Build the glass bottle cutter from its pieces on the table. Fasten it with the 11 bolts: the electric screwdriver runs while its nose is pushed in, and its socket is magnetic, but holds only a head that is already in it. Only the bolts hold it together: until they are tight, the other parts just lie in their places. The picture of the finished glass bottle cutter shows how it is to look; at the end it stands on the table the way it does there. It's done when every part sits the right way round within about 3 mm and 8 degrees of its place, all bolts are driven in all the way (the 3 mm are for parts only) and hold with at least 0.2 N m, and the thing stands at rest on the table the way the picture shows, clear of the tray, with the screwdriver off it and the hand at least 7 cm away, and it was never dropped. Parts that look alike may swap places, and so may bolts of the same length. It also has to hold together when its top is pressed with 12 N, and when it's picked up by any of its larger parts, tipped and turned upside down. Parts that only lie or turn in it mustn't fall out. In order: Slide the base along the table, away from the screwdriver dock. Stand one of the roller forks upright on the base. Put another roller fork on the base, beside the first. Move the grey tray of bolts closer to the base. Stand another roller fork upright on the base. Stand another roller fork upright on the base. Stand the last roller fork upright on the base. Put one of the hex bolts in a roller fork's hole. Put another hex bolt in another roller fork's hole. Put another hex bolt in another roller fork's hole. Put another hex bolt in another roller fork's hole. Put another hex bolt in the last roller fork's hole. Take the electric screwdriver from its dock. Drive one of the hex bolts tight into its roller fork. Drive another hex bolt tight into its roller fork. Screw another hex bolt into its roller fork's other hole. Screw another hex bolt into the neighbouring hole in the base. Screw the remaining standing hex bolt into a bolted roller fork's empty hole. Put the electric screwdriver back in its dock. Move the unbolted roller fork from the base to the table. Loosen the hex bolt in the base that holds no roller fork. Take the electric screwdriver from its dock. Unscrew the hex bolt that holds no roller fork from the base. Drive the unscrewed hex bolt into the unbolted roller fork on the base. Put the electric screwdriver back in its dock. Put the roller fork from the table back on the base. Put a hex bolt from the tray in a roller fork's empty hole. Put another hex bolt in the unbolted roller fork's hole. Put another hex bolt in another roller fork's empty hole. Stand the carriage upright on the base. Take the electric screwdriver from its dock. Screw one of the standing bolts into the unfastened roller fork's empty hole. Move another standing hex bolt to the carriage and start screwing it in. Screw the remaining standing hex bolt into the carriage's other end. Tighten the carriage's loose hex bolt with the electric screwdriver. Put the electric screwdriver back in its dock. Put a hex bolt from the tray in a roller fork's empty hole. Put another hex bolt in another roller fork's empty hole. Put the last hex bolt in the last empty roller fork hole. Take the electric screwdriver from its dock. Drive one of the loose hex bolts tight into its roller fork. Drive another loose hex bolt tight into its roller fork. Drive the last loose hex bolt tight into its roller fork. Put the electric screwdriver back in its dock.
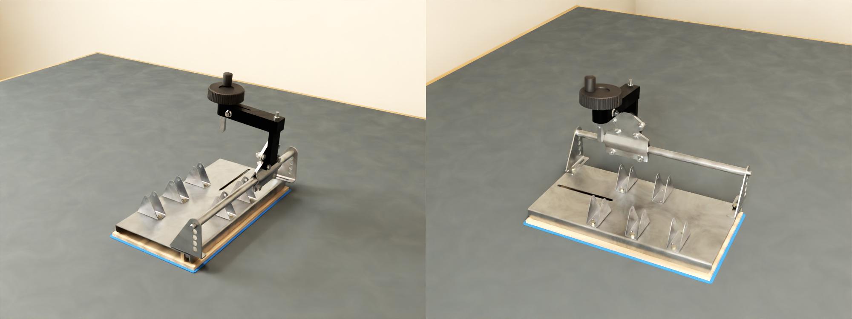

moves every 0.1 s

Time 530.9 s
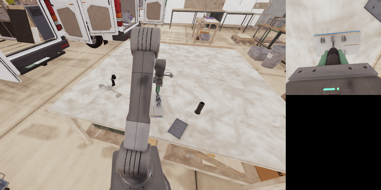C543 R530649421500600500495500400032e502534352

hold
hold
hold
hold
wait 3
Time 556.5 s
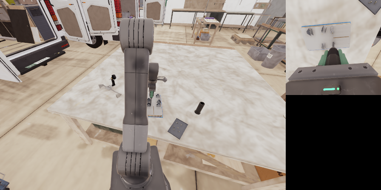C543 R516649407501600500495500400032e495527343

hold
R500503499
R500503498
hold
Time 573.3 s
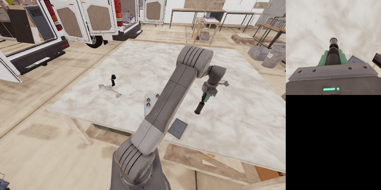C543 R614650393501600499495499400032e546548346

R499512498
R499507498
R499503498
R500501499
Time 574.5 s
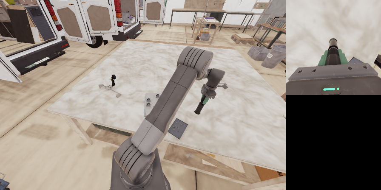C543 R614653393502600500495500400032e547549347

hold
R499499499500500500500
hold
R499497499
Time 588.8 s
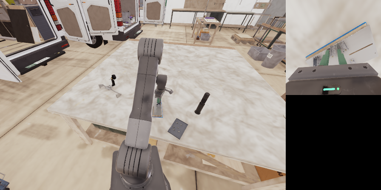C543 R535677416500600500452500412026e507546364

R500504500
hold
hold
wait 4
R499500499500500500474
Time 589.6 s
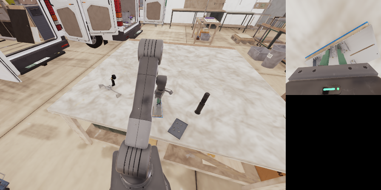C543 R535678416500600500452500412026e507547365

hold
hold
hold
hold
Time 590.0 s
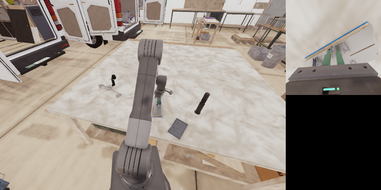C543 R535678416500600500452500412017e507547365

hold
hold
hold
hold
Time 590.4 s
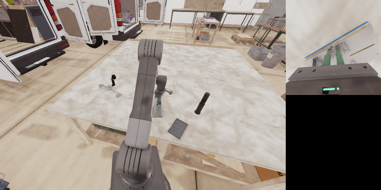C543 R535678416500600500452500412017e507547365

hold
hold
hold
hold
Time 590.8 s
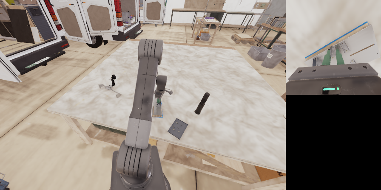C543 R535678416500600500452500412017e507547365

hold
R500496500
R500492500
R496486499
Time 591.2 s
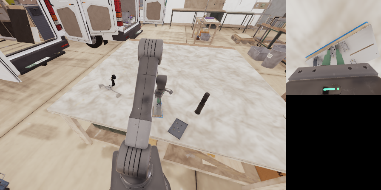C543 R535678416500600500452500412017e507546364

R491481496
R481475492500499500500
R470473488
R461475485500498500500
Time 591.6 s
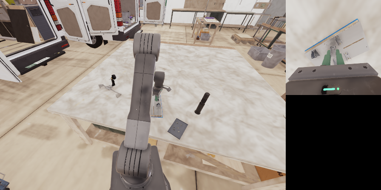C543 R529669414500600500452500412017e502539358

R457479485500497500500
R455487485
R454494484499498500500
R455502483499497501500
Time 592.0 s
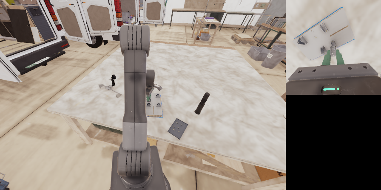C543 R509662407501600500455501411017e491532351

R456508483500497501500
R457515484
R459522485500498500500
R463526486500497500500
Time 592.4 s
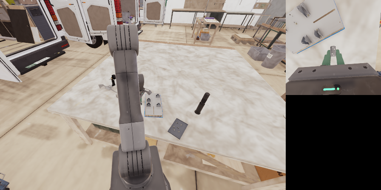C543 R490668401501600500459500409017e481532351

R468527488
R476525491500499501500
R485522493500499501500
R492516497
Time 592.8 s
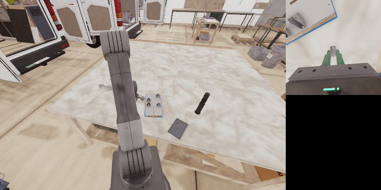C543 R480677399500600500459500409017e472537358

R497510499
R499505500
R500503500
R500502500
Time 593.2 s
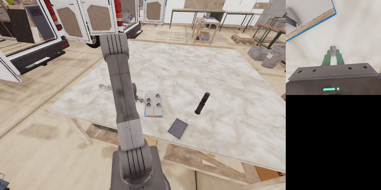C543 R478681399500600500459500409017e471539360

R500503499
R500503499
R501502499
R501501499
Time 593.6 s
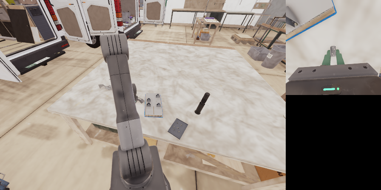C543 R478683399500600500459500409017e471540361

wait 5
R500500499500500500515
R500500499500500500512
hold
hold
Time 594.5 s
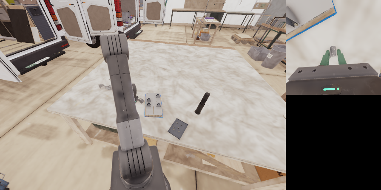C543 R478683399500600500459500409032e471540361

hold
hold
R500498500
R500494499
R500488499
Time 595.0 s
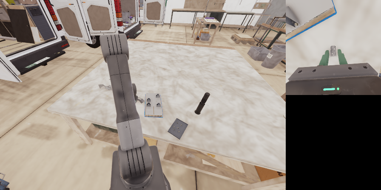C543 R478682399500600500459500409029e471539360

R499482499
R500481500
R500485499
R501491499
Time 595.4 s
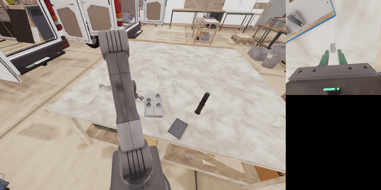C543 R478675399500600500459500409029e472535356

R500496499
hold
hold
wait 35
R502496500
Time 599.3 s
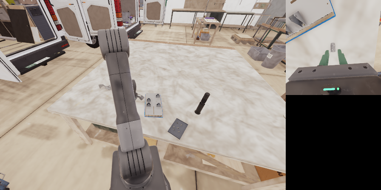C543 R478674399500600500459500409029e472534355

R505493502500499500487
R513489505500497500500
R522486508500495500500
R533485514501493500500
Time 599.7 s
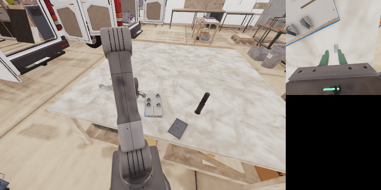C543 R483670401500600500463500407029e476532353

R541486518500492500500
R546490521500492500500
R548494522500491499500
R549497522500491499500
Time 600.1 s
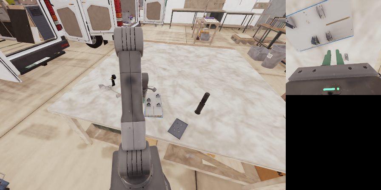C543 R502667408500600500477500403016e488534354

R548500522500491500500
R547506522501491500500
R544510522501491499500
R536513518500493499500
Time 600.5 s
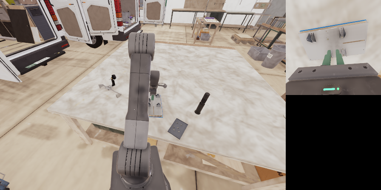C543 R522669418500600500490500401016e500541361

R526514513500495500500
R514512506
R505508501501499499500
R500503499
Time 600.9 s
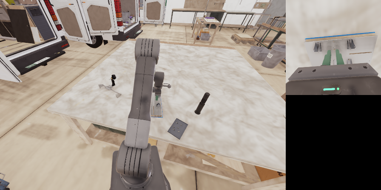C543 R530675421500600500495500400016e504546365

R499501499
hold
hold
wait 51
R499499499500501500503
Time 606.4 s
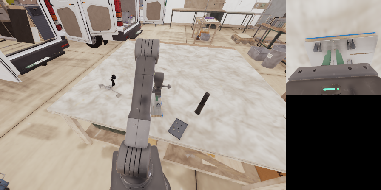C543 R530675421500600500495500400016e504547365

R498501499500503500500
R497503498500505500500
R496506497500508501494
R495507497500510501500
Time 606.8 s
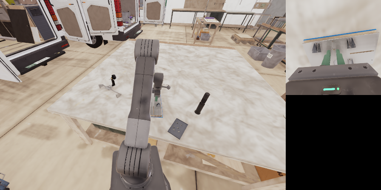C543 R529677421500600500487500401019e504547366

R496507497500509500500
R498505497500506500504
R499504498500503500500
R500503498
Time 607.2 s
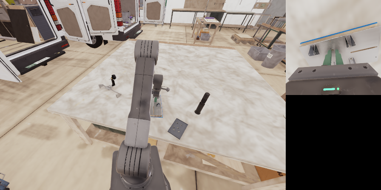C543 R528679420499600500478500402013e504548367

hold
hold
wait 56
R499499501
hold
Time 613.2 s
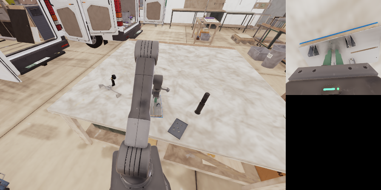C543 R528680420500600500478500403013e504549368

R498499501
hold
R499499500
hold
hold
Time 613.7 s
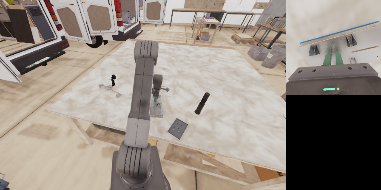C543 R528680421500600500478500403013e503549368

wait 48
R500499499
R500499498
R500500498
hold
R500500499
hold
hold
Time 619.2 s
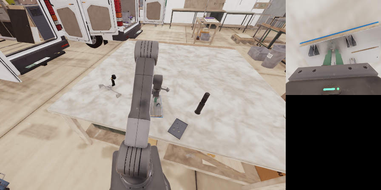C543 R528680420500600500478500403013e503549368

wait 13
R500499499500500500487
hold
hold
hold
hold
hold
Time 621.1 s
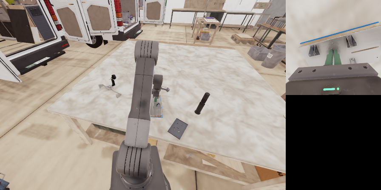C543 R528680421499600500478500403005e504549368

hold
hold
hold
hold
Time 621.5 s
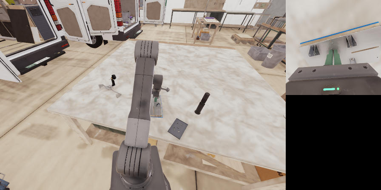C543 R528680421500600500478500403005e504549368

hold
hold
hold
hold
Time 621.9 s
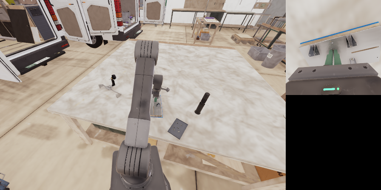C543 R528680421500600500478500403005e504549368

hold
hold
hold
hold
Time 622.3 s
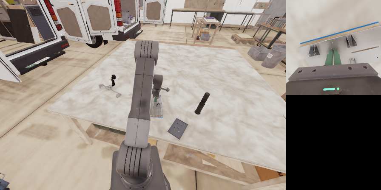C543 R528680421500600500478500403005e504549368

hold
hold
hold
hold
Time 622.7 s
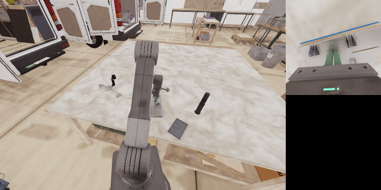C543 R528680421500600500478500403005e504549368

hold
hold
hold
hold
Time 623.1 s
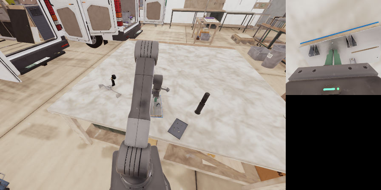C543 R528680421500600500478500403005e504549368

hold
hold
hold
hold
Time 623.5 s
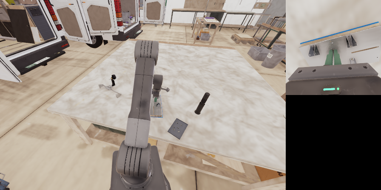C543 R528680421500600500478500403005e504549368

hold
hold
hold
hold
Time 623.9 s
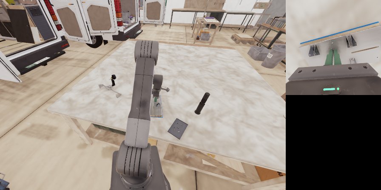C543 R528680421500600500478500403005e504549368

hold
hold
hold
hold
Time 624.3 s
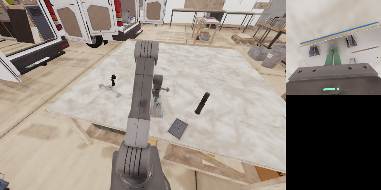C543 R528680421500600500478500403005e504549368

hold
hold
hold
hold
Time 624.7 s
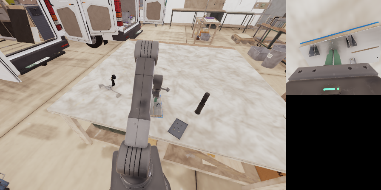C543 R528680421500600500478500403005e504549368

hold
hold
hold
hold
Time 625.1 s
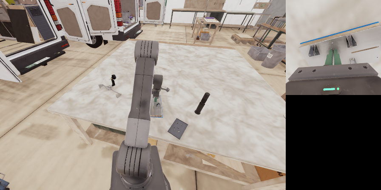C543 R528680421500600500478500403005e504549368

hold
hold
hold
hold
